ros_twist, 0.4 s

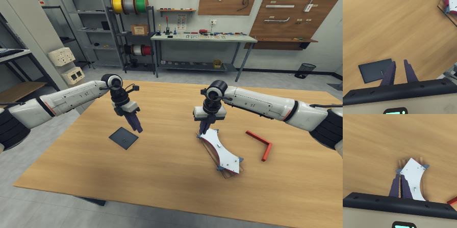R 520 -165 87, 5 0 -100, 5 -100 0, 6. L 529 177 99, -12 -21 -97, -52 -82 24, 30. Base. Head 0 44. Camera 152 0 569, 72 0 -69, 0 -100 0

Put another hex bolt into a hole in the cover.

right_twist: {linear: {x: 0.014, y: -0.022, z: -0.027}, angular: {x: 0.01, y: 0.11, z: -0.08}}
right_gripper: {position: 0.000}
left_twist: {linear: {x: 0.003, y: 0.149, z: -0.093}, angular: {x: 0.33, y: -0.35, z: -0.97}}
left_gripper: {position: 0.030}
cmd_vel: {linear: {x: 0.000, y: 0.000}, angular: {z: 0.000}}
head: {pan: 0.00, tilt: 0.00}
